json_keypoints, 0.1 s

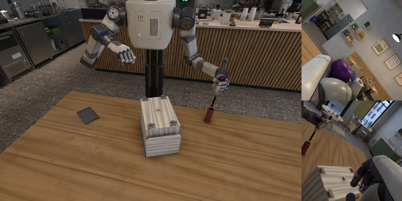R 402 -43 365, 12 32 -94, 33 88 34, 4, tips 17 33 106, 18 61 108, 7 43 74, -10 40 66, -21 39 59. L 396 392 299, 62 -78 10, -77 -63 -9, 0, tips 36 -65 102, 20 -36 71, 6 -35 70, -9 -32 63, -22 -31 61. Base. Camera 1104 223 712, -77 -16 -62, -21 98 0
{"right": {"points": [387.5, -81.6, 477.7, 398.0, -53.6, 360.9, 405.9, -32.6, 369.1], "thumb": [17.2, 33.1, 106.0], "index": [18.5, 60.6, 108.0], "middle": [6.6, 43.5, 74.2], "ring": [-9.8, 40.3, 66.0], "little": [-21.4, 39.3, 59.4]}, "left": {"points": [321.3, 485.3, 286.9, 387.9, 385.6, 297.7, 403.4, 398.1, 299.4], "thumb": [36.2, -65.2, 101.8], "index": [19.8, -35.7, 70.9], "middle": [5.7, -34.7, 69.9], "ring": [-9.2, -32.2, 63.3], "little": [-22.0, -30.9, 60.7]}, "base": [0.0, 0.0, 0.000]}

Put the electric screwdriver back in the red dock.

{"right": {"points": [387.2, -82.0, 477.7, 397.8, -53.7, 361.0, 405.6, -32.9, 369.1], "thumb": [17.1, 32.9, 106.0], "index": [18.4, 60.5, 108.0], "middle": [6.6, 43.5, 74.3], "little": [-21.1, 39.2, 59.0]}, "left": {"points": [320.2, 484.7, 284.5, 386.8, 384.8, 294.6, 402.3, 397.3, 296.3], "thumb": [33.5, -70.2, 98.8], "index": [21.5, -42.3, 53.3], "middle": [7.4, -45.7, 56.8], "ring": [-10.3, -42.0, 55.4], "little": [-22.0, -39.9, 48.7]}}
